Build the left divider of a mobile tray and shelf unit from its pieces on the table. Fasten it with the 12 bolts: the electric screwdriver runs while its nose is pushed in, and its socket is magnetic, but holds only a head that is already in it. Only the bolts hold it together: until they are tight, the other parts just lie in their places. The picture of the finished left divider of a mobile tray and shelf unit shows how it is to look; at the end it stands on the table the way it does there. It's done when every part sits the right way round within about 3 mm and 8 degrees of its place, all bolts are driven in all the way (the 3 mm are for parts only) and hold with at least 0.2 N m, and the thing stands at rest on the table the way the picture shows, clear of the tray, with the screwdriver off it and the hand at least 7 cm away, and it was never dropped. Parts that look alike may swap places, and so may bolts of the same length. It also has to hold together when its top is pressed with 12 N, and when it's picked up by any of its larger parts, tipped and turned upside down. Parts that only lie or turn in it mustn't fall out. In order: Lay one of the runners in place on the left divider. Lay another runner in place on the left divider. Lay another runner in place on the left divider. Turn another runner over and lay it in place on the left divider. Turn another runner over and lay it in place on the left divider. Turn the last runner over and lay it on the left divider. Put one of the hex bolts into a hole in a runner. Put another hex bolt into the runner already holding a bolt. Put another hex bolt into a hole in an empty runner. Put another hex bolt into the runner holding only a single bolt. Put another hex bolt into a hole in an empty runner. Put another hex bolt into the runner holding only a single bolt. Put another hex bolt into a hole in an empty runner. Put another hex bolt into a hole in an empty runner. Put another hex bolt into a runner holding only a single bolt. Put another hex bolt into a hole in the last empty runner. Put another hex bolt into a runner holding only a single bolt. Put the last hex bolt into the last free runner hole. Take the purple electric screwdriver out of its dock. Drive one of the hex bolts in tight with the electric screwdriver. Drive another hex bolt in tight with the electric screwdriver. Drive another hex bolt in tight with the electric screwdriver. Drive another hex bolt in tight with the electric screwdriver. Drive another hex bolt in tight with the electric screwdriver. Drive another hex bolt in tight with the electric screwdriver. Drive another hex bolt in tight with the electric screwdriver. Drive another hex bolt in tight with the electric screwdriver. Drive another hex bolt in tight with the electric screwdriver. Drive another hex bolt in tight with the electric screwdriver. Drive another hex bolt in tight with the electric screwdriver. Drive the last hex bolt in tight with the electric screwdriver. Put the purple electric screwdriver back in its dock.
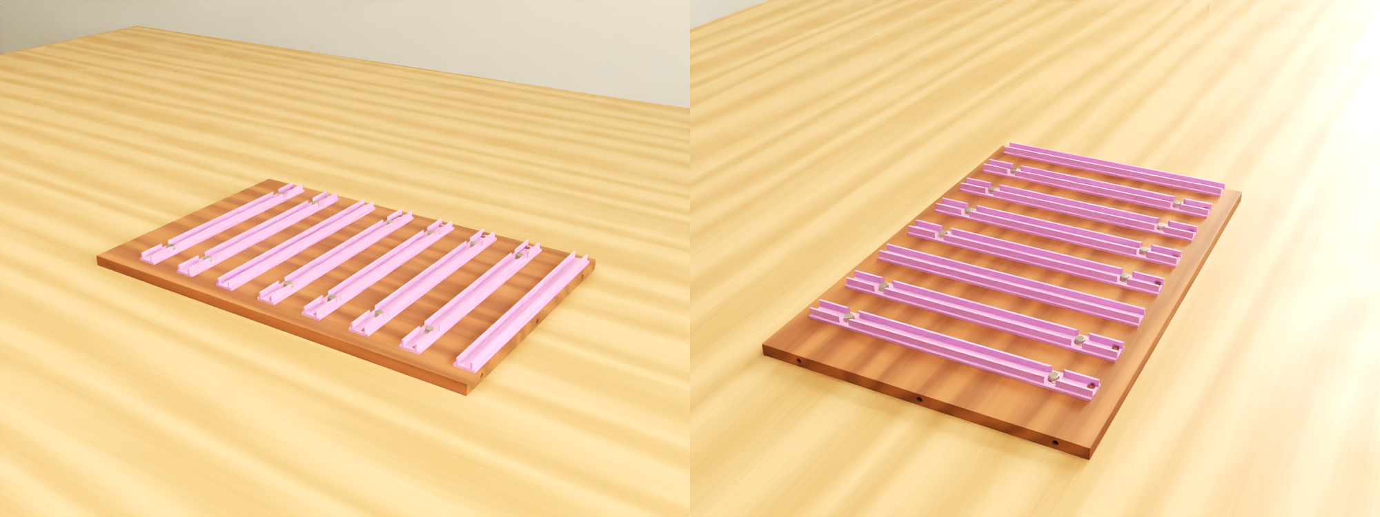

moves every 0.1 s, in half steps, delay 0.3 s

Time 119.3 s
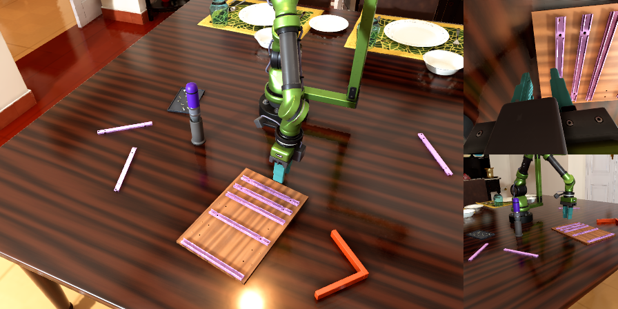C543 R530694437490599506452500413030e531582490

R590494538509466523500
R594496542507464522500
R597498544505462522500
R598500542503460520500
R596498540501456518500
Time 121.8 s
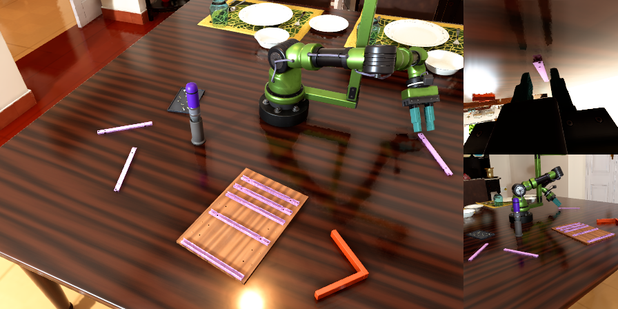C543 R643699484508571430599500511030e590628472

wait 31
R500500500500500500496
R500504500
R500508500
R498514500e500516494
R498518502
R498518502
R500512500
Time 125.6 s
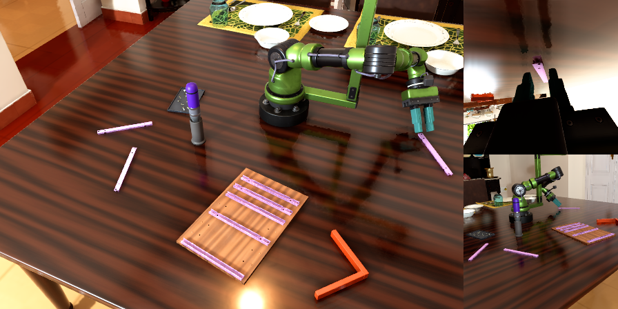C543 R643700484508570429599500511026e591628472

R500508500e498512494
hold
hold
R500502500502500500496
hold
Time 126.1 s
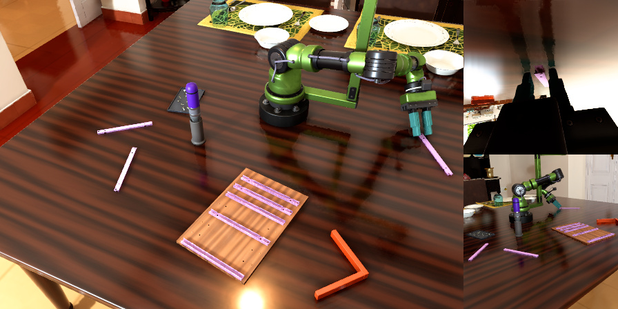C543 R643703484508570429599500511026e591632471

hold
R500502500500500500496
hold
R500502500500500500496
hold
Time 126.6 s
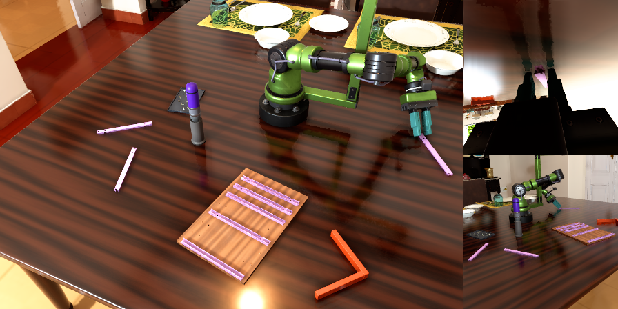C543 R643703484508571430599500511023e591632471

R500502500500500500496
hold
R500502500500500500496
hold
hold
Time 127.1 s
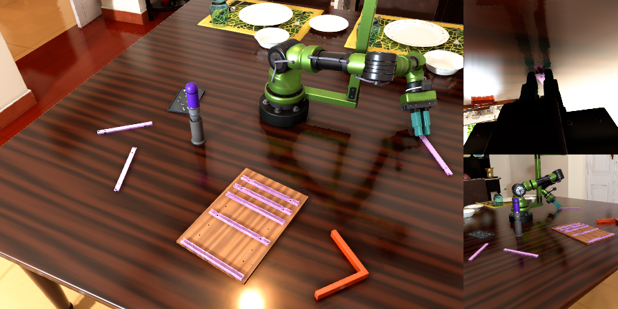C543 R643703484508571430599500511014e591632471

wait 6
R500500500
R500488498502500500500
R498472498504500500500
R490446495510502501500
R478426495518504501500
R467418488528508502500
R455424481536510504500
R443430474540512502500
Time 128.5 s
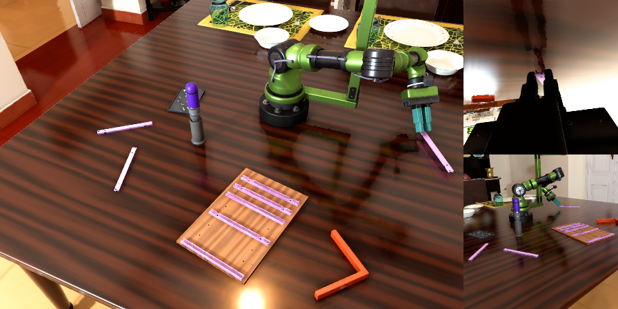C543 R642697484508573432599500511014e588628470

R436436472538516502500
R426444463538518500500
R417452455536520500500e384510463
R411454450536522498500
R409452452536522498500
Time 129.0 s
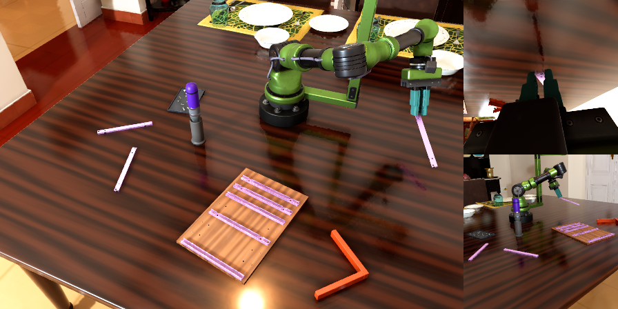C543 R629677479501591458600499501014e565620459

R407454454536522496500e382516493
R405462454534522494500
R405470454532522494500
R409476454532522494500e399526516
R411478454533522492500
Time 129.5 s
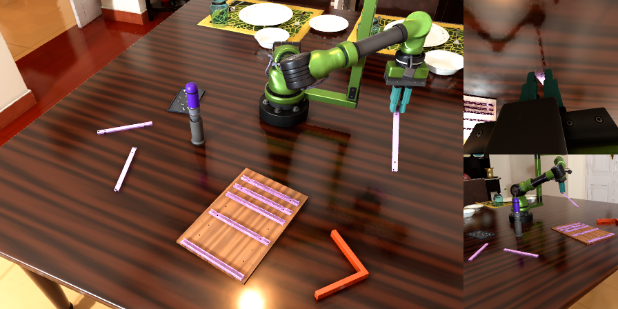C543 R606664466499600490598499482014e533623452

R411480454533522490500
R418482459537520486500e424528527
R432486468541516483500
R453496481545512479500
R474506492552506475500e478560501
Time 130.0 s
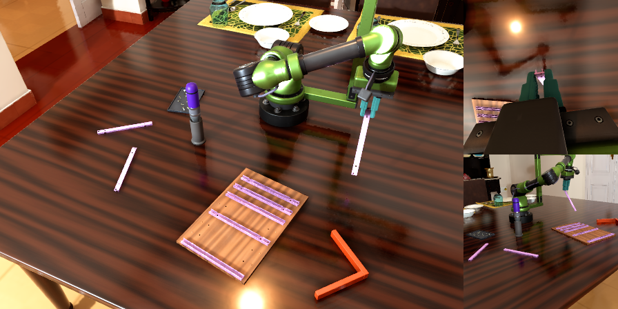C543 R582657454508598520593500463014e506629457

R492516500556502473500
R502524504556500473500e503586490
R504532500552500475500
R500538492546500477500
R493538482533500482500
